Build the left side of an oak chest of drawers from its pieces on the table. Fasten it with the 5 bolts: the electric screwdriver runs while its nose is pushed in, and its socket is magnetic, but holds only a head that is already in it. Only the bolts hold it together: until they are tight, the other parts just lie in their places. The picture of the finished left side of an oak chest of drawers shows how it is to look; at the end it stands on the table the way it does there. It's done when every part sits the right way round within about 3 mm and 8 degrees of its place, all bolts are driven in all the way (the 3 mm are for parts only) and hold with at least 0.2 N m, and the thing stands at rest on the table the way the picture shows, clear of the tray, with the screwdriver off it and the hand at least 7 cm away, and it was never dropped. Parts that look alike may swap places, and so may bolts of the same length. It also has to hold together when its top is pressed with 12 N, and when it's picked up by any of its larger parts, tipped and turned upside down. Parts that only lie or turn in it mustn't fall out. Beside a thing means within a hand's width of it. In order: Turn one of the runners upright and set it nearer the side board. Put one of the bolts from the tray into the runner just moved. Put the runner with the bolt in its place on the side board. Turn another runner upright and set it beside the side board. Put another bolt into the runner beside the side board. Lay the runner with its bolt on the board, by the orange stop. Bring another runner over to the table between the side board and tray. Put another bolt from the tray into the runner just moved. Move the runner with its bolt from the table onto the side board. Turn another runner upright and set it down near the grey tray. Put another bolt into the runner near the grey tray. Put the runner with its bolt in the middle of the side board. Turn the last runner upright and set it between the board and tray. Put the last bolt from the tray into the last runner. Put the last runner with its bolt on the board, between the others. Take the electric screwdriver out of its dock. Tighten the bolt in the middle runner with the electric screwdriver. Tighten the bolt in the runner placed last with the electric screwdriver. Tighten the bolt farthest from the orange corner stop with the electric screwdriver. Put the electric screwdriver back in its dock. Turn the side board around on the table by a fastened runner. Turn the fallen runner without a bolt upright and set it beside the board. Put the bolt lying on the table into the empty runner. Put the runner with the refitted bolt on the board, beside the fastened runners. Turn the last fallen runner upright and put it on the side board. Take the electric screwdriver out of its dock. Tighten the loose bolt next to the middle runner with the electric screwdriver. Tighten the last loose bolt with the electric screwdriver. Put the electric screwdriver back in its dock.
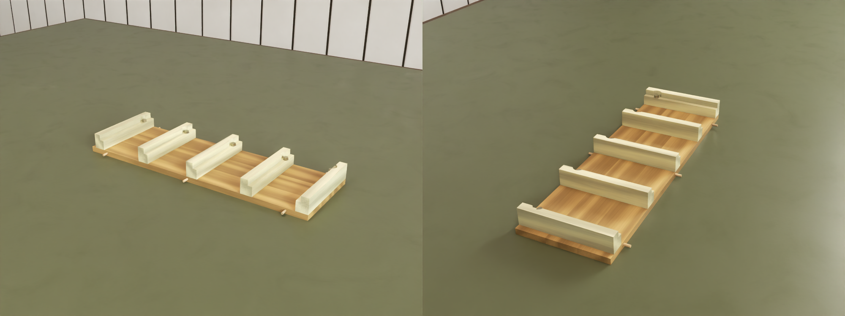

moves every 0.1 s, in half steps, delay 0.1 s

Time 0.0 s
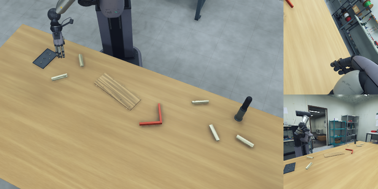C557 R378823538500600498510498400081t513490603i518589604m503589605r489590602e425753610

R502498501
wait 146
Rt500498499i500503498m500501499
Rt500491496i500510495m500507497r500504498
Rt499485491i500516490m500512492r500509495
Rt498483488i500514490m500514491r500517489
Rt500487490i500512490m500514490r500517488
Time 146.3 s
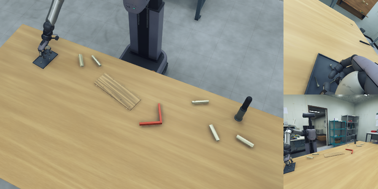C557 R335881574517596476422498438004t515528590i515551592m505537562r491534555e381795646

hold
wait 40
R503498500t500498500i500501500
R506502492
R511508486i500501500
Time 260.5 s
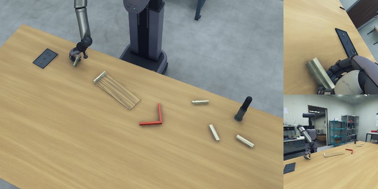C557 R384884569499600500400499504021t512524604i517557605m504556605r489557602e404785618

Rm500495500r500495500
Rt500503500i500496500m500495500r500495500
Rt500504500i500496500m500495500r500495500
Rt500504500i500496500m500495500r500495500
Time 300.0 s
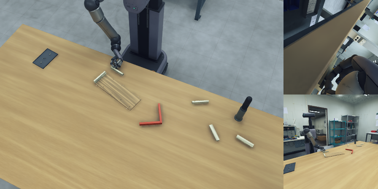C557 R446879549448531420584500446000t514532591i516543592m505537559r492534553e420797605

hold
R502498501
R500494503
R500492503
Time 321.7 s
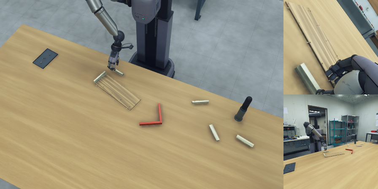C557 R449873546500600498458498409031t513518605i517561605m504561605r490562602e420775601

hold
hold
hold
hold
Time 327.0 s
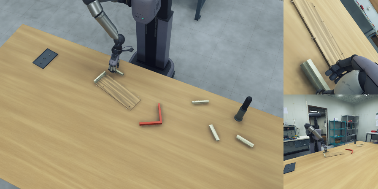C557 R450881546499600499458499409031t513518605i517561605m504561605r490562602e420781596

R500514500
hold
hold
Rt500506500i500494500m500495500r500495500
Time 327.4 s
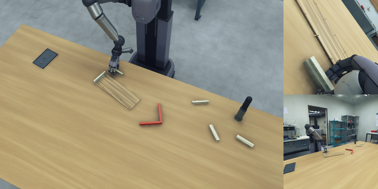C557 R449883546499600499458498409031t513518605i517561605m504561605r490562602e420782596

hold
Rt500506500i500494500m500495500r500495500
Rt500505500i500494500m500495500r500495500
Rt500504500i500494500m500495500r500495500
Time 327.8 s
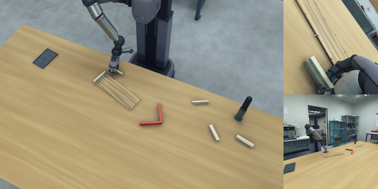C557 R449883546500600499458499409018t513524605i517554606m504555605r490556602e420782596

Rt500505500i500494500m500495500r500495500
Rt499500500i500498500m500495500r500495500
Rm500495500r500495500
Rt500500499m500495500r500495500
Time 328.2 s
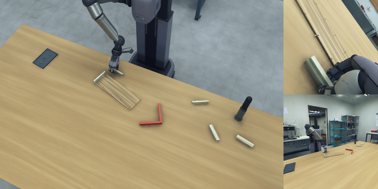C557 R449883546500600499458499409013t512524605i517551606m504549606r490549602e420782596

Rm500495500r500495500
Rt501506499i500496499m500500499r500495500
Rt501511498i500493498m500499499
Rt501515496i500492497m500499498
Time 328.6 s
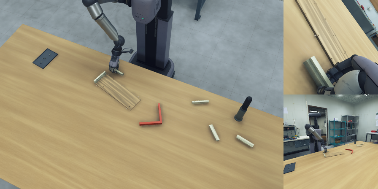C557 R449883546500600499458499409012t513525605i517550606m503548605r489544603e420782596

Rm500498499r500498499
R503500500t500513496r501497499
hold
Rm500497499
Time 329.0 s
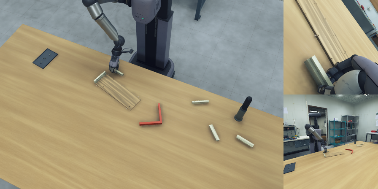C557 R450883546499600499458499409011t513526605i518550605m503548605r490544603e420782595

hold
hold
Rm500498499
Rt499513496
hold
hold
Rr500497498
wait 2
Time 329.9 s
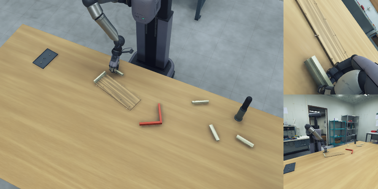C557 R450883546500600499458499409010t513526605i518550605m503548605r489544602e420782595

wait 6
Rt499513496
hold
R502496501
R502488501
R503478500t498513496
R503468500
R504460495500492500500
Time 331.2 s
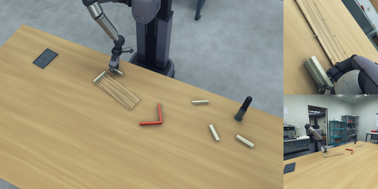C557 R450881546500600499458499409010t513526605i518550605m503548605r489544602e420780597

R504454491499478502500
R505454484499466502500
R506462479500458500500e490476530
R505470474500454500500
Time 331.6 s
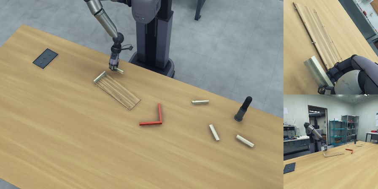C557 R450873543499600498473498404010t512526605i518550605m503548605r489545602e420775601

R504476471500452500500
R506480469500452500500
R507484468500452500500
R508488466500452500500
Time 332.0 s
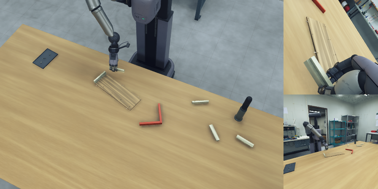C557 R451870539500600498496498400010t512526605i518550605m503548605r489545602e421773603

R508490466500452500500
R508492466500452500500
R508492466500452500500
R508494466500452500500
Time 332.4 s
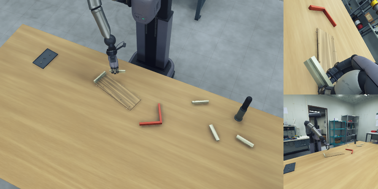C557 R452869533500600499523499403010t512526605i518550605m503548605r489545602e427770600

R508496466500452500500
R508496466500452500500
R510498467500452500500
R510500467500452500500
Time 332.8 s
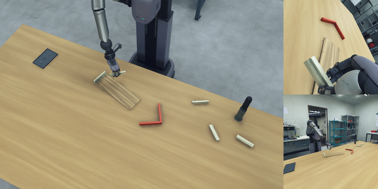C557 R453869526501600499549498413010t512526605i518550605m503548605r489545602e435770595

R508502469498452499500
R507504470500454500500e517532468
R505504474499456502500
R505506476499460502500
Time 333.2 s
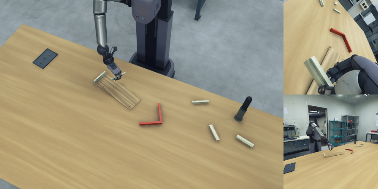C557 R454869521501600499570498429010t512526605i518550605m503548605r489545602e438775590

R504508481500464500500
R502510484500470500500
R503510490500476500500
R502508494500482500500
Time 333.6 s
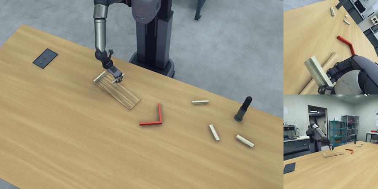C557 R455871517501600499583498444010t512526605i518550605m503548605r489545602e438780586

hold
hold
R502500501
hold
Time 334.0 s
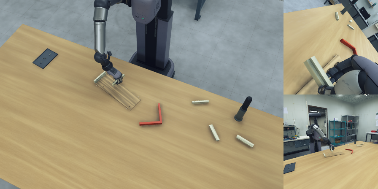C557 R455872516502600499586498449010t512526605i518550605m503548605r489545602e438782585

hold
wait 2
B500501500
B501502500
R503498500r501496498 B502503500
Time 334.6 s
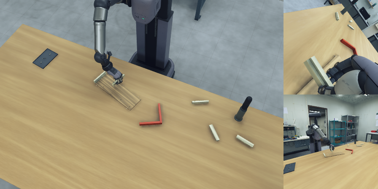C557 R455872516502600499586498449010t512526605i518550605m503548605r489545602e438782585

B503504500
B503506500
R502498501500498500500r500497498 B504507500
B504508500
